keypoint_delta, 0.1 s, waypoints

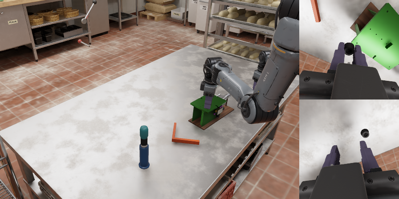R 641 764 1327, -1 100 -1, 87 1 49, 46. L 289 695 1063, 0 100 0, 34 0 94, 21. Base. Camera 1616, 1 53 85, 100 -1 0

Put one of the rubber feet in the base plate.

R539522519501501504503500501 L508493518494499481508499521 B500500500
